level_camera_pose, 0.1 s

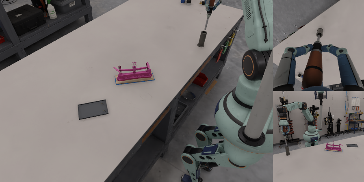R 445 568 1235, 6 100 3, -99 6 13, 22, tips 0 -25 145, 14 8 143, -15 7 144. Base. Camera 836, 0 73 69, 100 1 0
R611642559506600503401506513022t500500500i500500500m500500500 B500500500

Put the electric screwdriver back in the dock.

R611643559506600503401506513008t498531482i479482483m529479476
